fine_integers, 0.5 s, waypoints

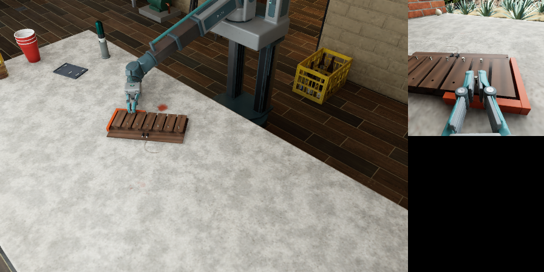R 866 105 42, 67 72 -19, 73 -68 -2, 6. Base. Camera 1465 1122 936, -52 -51 -68, -70 72 0
86612,10511,4186,-19189,-8121,-15715,617,0,0,0

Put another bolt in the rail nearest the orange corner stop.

86611,10510,3869,-19189,-8121,-15716,2033,0,0,0
